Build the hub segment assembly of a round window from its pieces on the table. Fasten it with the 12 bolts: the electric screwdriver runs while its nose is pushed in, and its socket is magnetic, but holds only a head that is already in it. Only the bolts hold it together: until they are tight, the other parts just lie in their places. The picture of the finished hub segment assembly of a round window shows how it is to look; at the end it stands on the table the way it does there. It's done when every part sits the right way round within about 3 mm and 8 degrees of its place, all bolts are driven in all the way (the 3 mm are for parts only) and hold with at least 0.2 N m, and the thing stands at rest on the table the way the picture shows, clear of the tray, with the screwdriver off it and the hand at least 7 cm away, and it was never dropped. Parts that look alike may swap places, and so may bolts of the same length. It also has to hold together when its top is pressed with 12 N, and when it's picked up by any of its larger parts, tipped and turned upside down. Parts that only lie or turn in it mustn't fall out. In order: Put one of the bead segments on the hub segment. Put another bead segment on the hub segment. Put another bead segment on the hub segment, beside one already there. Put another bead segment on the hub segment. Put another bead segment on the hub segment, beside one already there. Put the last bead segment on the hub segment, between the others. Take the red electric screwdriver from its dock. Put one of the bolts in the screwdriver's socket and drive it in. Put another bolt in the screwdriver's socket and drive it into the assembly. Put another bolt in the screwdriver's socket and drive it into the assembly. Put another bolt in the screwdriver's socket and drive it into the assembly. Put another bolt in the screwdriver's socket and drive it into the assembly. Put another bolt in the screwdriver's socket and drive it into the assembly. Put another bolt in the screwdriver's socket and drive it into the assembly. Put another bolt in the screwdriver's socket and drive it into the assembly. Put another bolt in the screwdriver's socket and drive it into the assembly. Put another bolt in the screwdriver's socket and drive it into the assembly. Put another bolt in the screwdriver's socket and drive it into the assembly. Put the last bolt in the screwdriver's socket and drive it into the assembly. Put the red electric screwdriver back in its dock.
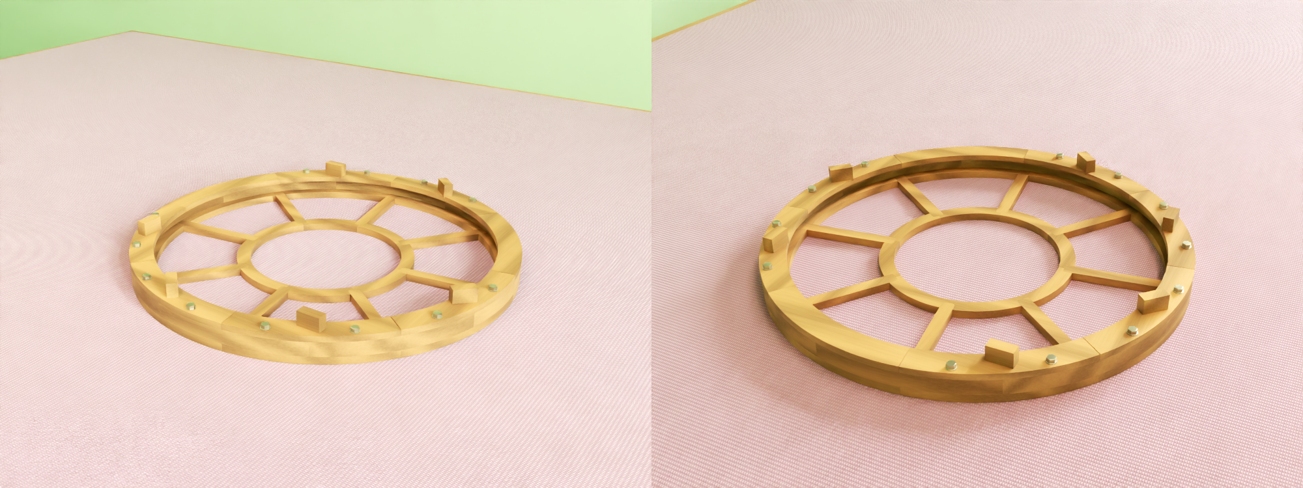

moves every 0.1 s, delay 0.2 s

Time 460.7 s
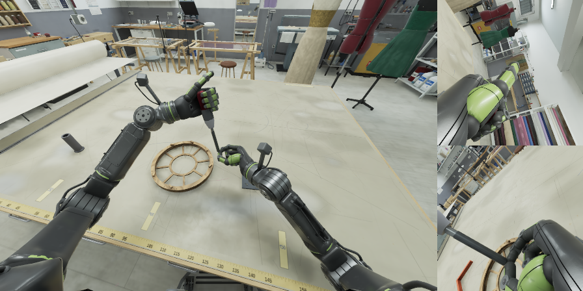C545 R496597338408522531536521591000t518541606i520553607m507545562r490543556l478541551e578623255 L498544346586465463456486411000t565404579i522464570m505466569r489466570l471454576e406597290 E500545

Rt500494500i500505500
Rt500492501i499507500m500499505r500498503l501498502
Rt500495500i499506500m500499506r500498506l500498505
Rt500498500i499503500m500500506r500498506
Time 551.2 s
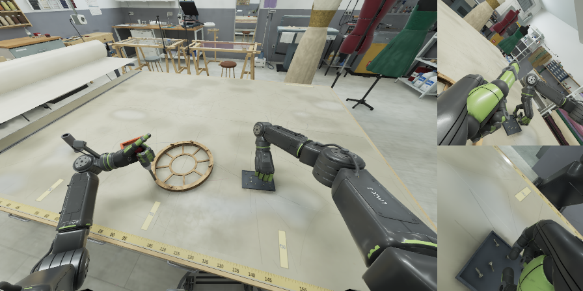C545 R549642341500600492501492400004t518533607i518561608m506544574r490540566l478539559e573576306 L440597334593503462462504407000t565405579i522465568m505467569r489467569l471454576e401617259 E500545

hold
L499504499
hold
hold
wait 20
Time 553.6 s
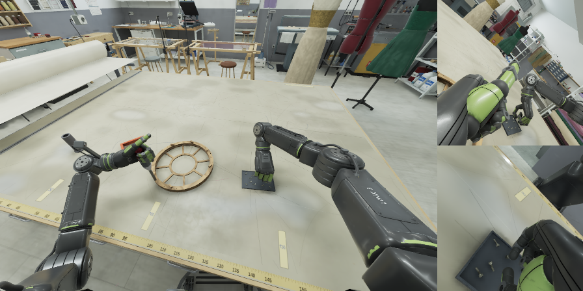C545 R549642341500600492501492400004t518533607i518561608m506544574r490540566l478539559e573576306 L439598334593502462462504408000t565405579i522465568m505467569r489467569l471454576e402617259 E500545

hold
hold
hold
hold
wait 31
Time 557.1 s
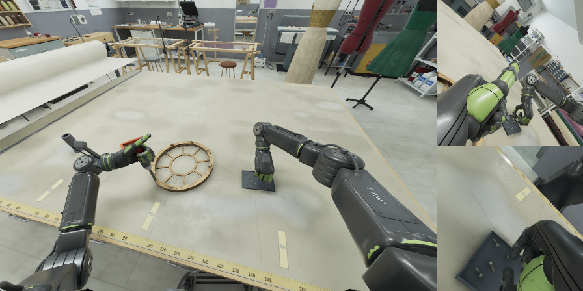C545 R549642341500600492501492400004t518533607i518561608m506544574r490540566l478539559e573576306 L439598334593502462462504408000t565405579i522465568m505467569r489467569l471454576e402617259 E500545

hold
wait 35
R502502500500499500500i500501500 L500503499
R505507501500497500500 L500501499
R507510501500495500500 L500500500
